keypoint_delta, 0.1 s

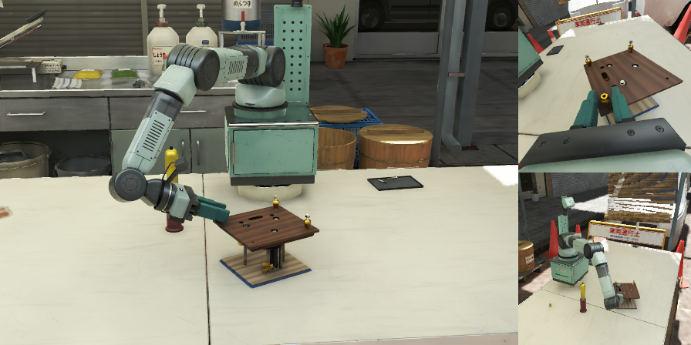R -83 581 1375, 89 38 25, 27 0 -96, 28. Camera 707, 0 33 94, 100 -1 0

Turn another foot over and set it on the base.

R500500500499500504501500496
